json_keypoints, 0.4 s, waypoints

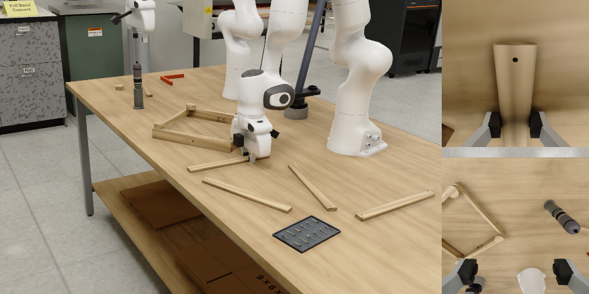R 582 -255 331, 0 0 -100, 0 -100 0, 80. L 432 284 16, 0 0 -100, 7 100 0, 28. Camera 1286 1488 658, -49 -79 -38, -86 52 3
{"right": {"points": [581.9, -255.2, 450.5, 581.6, -205.2, 330.5, 581.8, -305.2, 330.5]}, "left": {"points": [432.6, 284.1, 135.7, 433.9, 308.1, 15.7, 430.4, 260.2, 15.7]}}

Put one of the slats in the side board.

{"right": {"points": [565.7, -288.2, 438.5, 571.6, -255.9, 318.5, 559.3, -320.7, 318.5]}, "left": {"points": [429.1, 278.3, 158.4, 429.8, 288.4, 38.4, 427.8, 268.5, 38.4]}}
